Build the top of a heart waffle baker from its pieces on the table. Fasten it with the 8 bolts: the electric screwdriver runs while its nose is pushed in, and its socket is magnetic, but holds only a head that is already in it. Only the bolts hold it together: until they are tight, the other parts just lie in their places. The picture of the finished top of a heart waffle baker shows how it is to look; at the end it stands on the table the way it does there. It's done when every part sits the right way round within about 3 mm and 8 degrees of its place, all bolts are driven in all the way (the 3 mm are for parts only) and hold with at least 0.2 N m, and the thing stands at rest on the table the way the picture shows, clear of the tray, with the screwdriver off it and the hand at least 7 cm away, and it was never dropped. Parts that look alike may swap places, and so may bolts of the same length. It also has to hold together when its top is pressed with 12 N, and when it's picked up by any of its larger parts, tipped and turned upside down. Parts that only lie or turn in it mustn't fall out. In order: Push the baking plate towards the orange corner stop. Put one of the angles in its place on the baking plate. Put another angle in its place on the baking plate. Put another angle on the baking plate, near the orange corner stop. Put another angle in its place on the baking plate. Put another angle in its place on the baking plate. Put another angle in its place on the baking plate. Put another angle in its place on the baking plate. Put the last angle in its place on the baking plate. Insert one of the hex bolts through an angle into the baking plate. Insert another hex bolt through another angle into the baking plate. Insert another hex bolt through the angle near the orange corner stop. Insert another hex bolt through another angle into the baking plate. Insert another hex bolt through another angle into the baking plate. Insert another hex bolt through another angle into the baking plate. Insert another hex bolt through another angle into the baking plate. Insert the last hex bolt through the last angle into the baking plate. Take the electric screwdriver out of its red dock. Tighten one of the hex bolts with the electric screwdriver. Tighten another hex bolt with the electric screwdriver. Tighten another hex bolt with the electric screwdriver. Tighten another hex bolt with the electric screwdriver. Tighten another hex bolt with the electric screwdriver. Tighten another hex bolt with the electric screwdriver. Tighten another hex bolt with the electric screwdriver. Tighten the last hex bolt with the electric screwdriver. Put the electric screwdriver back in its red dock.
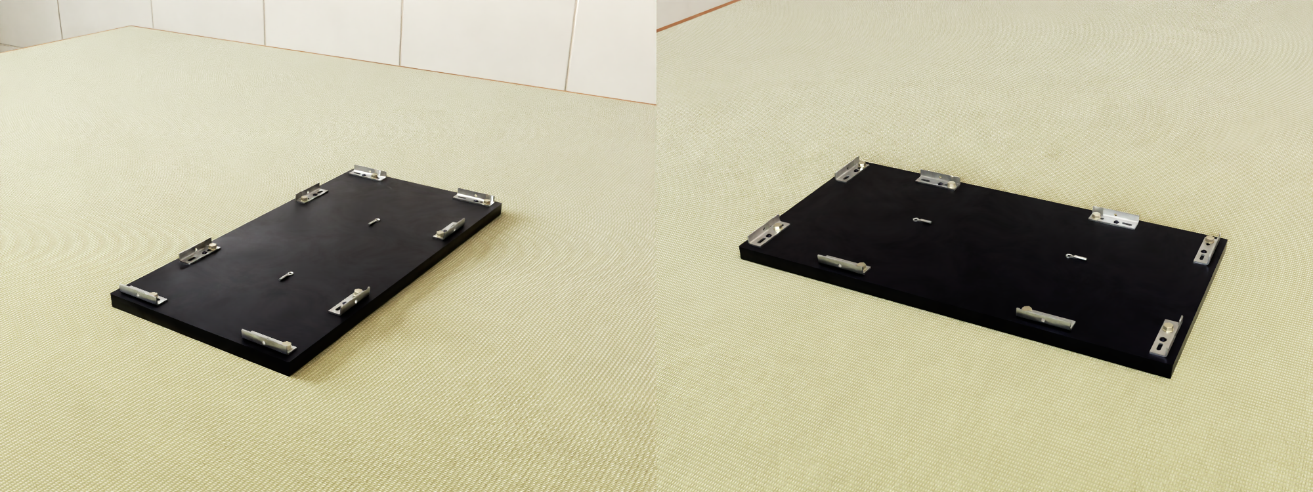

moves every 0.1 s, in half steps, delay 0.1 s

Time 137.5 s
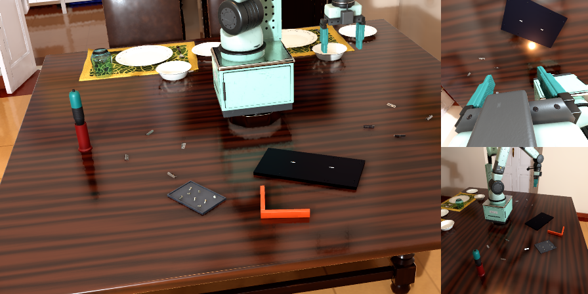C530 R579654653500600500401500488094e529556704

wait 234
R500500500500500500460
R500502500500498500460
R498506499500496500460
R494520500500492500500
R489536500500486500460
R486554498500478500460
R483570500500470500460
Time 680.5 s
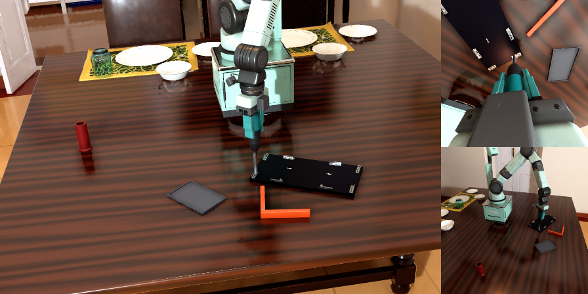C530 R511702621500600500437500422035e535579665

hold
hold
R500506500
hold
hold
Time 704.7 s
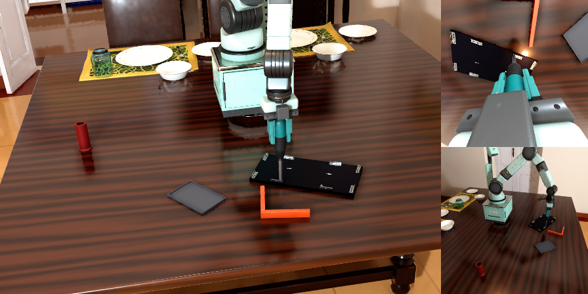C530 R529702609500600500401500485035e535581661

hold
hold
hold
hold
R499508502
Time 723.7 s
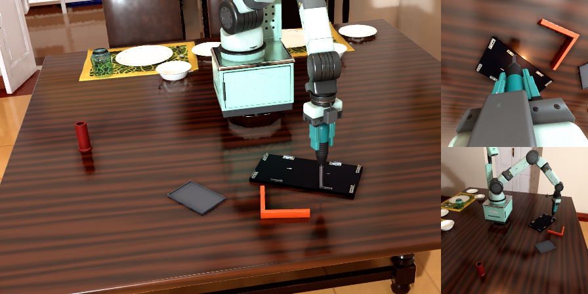C530 R556702598500600500409500458035e546590659

hold
R499508502
hold
hold
R499508502
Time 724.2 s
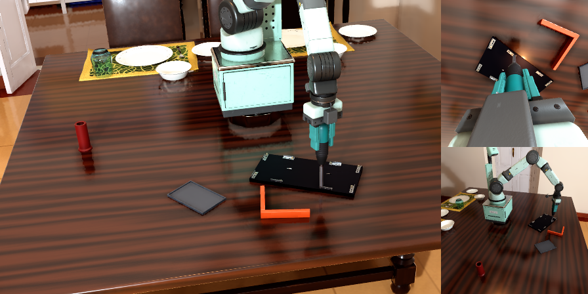C530 R556702598500600500409500458035e546590659

hold
R499510502
hold
R499508502
hold
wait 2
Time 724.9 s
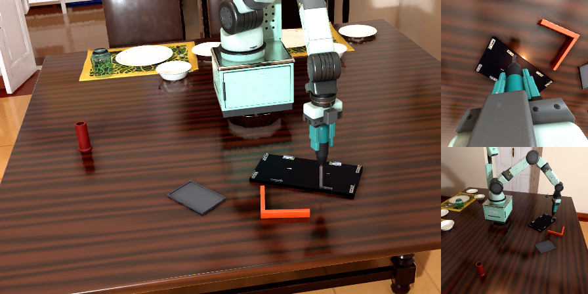C530 R556703598500600500409500458035e546591659

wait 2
Re447496476
R499502502
R497480501
R497468501
R499476502
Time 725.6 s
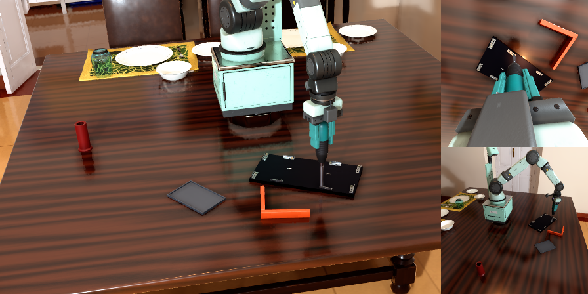C530 R556699598500600500409500458035e539587658

R500490500
hold
hold
hold
hold
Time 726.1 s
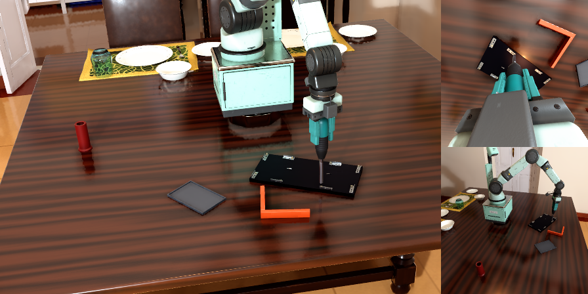C530 R556698598500600500409500458035e539587658

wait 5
R503494499
R505486498
R517482496500504500500
R533486494500510500500
R549492490500514500500
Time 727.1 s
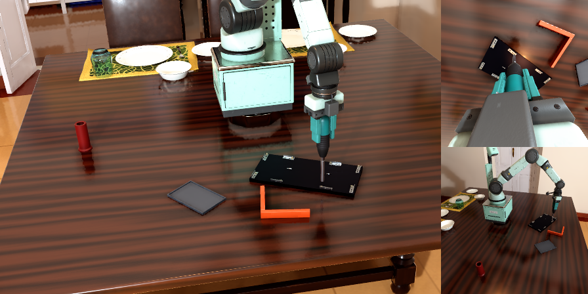C530 R559696597500600500408500460035e541587659

R564496485500516500500
R571498484500518500500
R562500486500516500500
R548498489498512499500
R532500491498508499500
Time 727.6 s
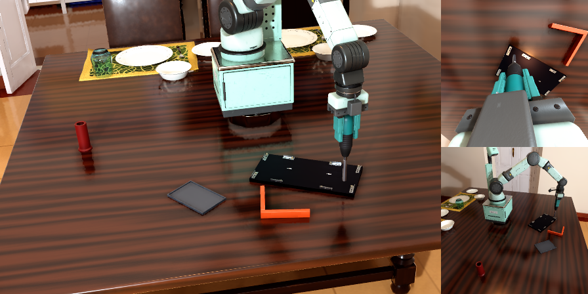C530 R575696594500600500403500474035e549594658

R519502497501506498500
R505504498
R501504498500500500500
hold
hold
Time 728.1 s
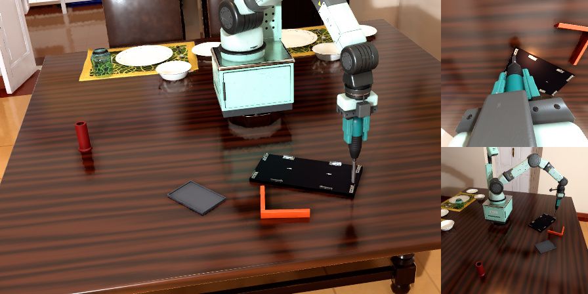C530 R578697593500600500403500477035e551596657

hold
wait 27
R499498502500494500500
R499500504500488500500
R495504507500480500500
R494508509500476500500
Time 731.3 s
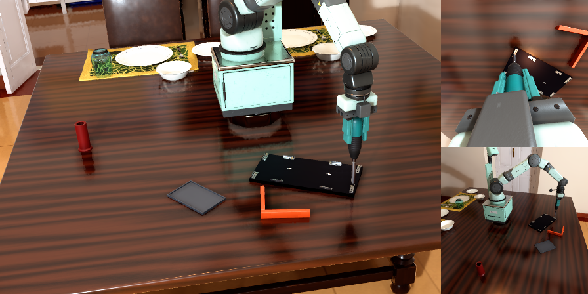C530 R578697594500600500405500469035e550595657

R495510507500482500500
R499508504500490500500
R501504503
hold
hold
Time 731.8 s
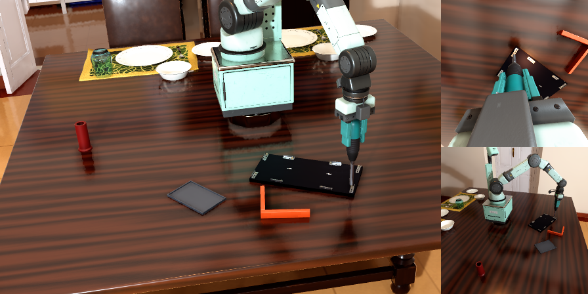C530 R577699595500600500408500460035e549596657

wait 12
R500502500
R501506498
R501506498
hold
hold
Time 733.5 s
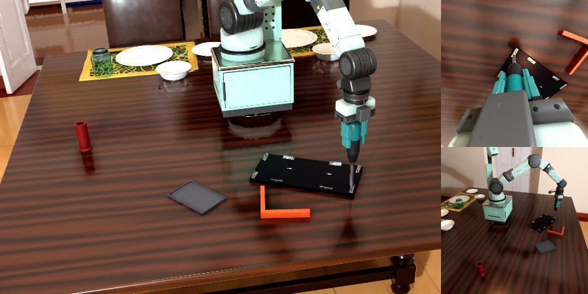C530 R577701595500600500408500460035e550597656

hold
hold
hold
hold
hold
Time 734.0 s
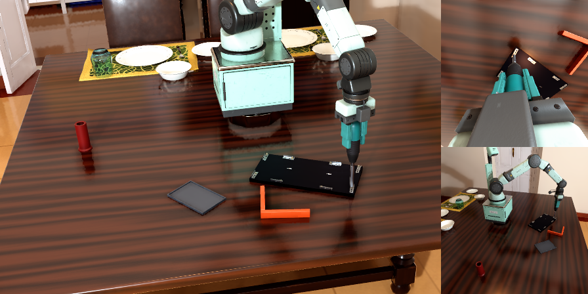C530 R577701595500600500408500460035e550596656

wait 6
R502498501
hold
R500500500
hold
hold
R501500498
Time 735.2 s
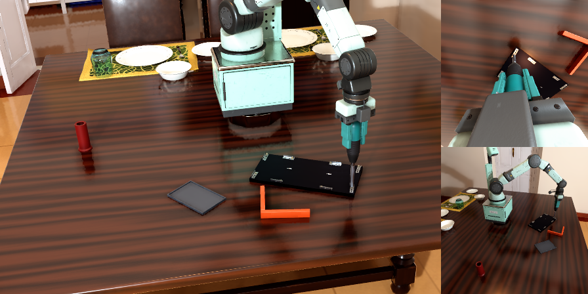C530 R577701595500600500408500460035e550597656

hold
R503500499
hold
R504500501
hold
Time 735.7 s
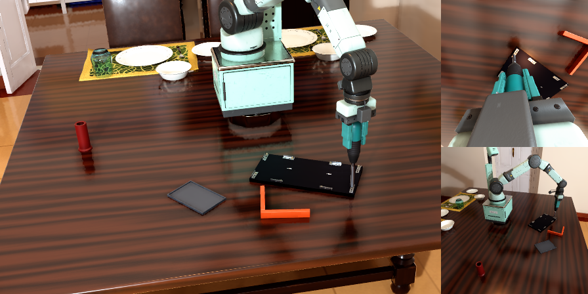C530 R578701594500600500408500461035e550597656

R501498503
hold
R499498502
R498498499
hold
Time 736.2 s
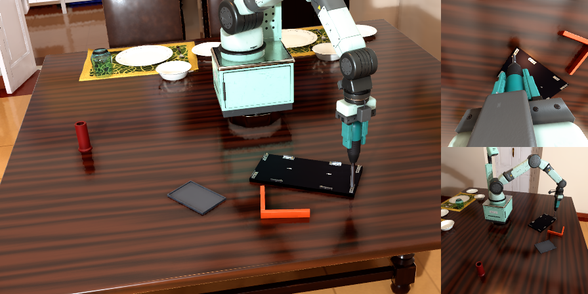C530 R578701595500600500408500460035e550597657

hold
R501498498
hold
hold
hold
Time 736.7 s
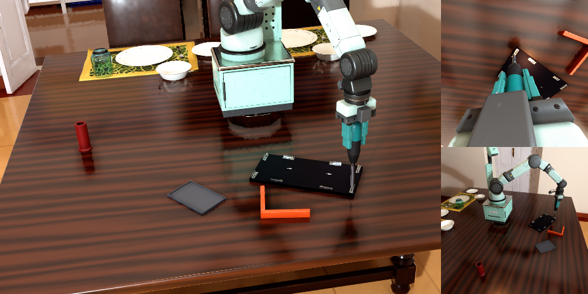C530 R578701594500600500408500460035e550597656

hold
hold
R500502500
R500506500
R500510500
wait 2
R500508500
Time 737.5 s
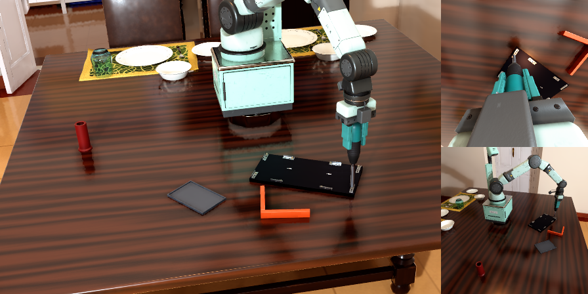C530 R578701594500600500408500460035e550597656

hold
hold
hold
R500508500
hold
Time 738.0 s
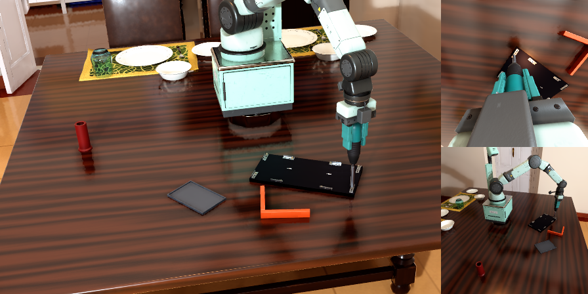C530 R578702594500600501408500460035e550598656

R500508500
hold
R500508500
hold
R500510500
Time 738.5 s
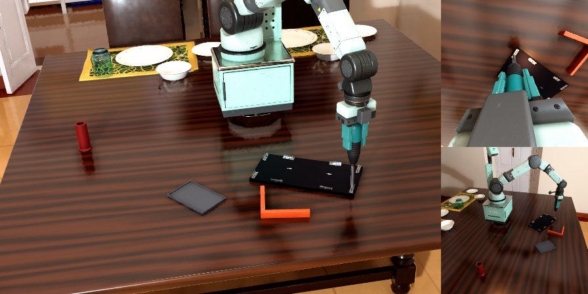C530 R578702594500600501408500460035e550598656

hold
hold
hold
hold
hold
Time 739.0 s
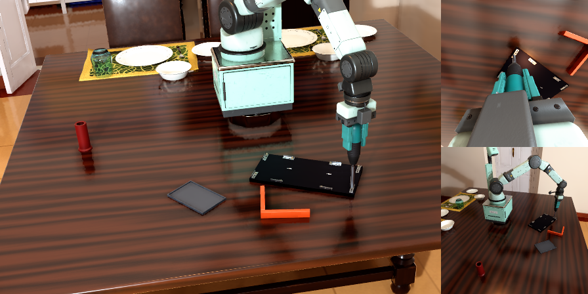C530 R578702594500600501408500460035e550598656

hold
hold
R500510500
hold
hold
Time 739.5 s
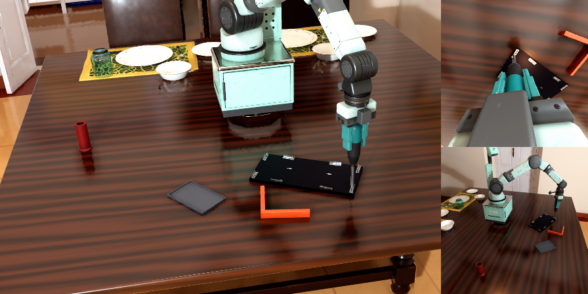C530 R578702594500600501408500460035e550598656

hold
hold
hold
hold
hold
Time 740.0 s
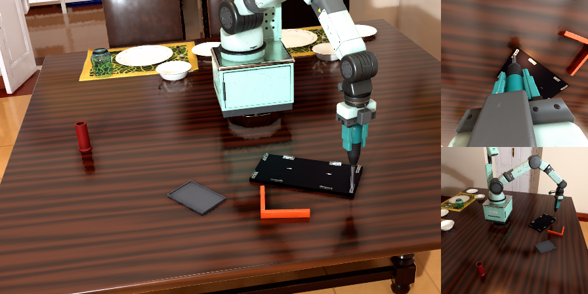C530 R578702594500600501408500460035e550598656

R499510502
hold
R500508500
hold
hold
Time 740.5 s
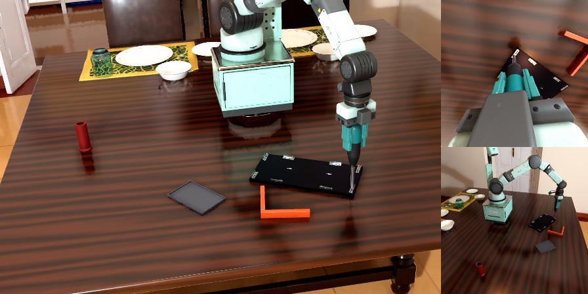C530 R578702594500600501408500460035e550598656

hold
hold
hold
hold
Re479500487
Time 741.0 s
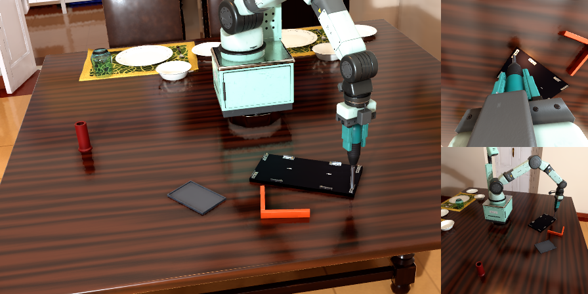C530 R578703594500600501408500460035e550598656

R499506502
R497488501
R500470500
R500474500
hold
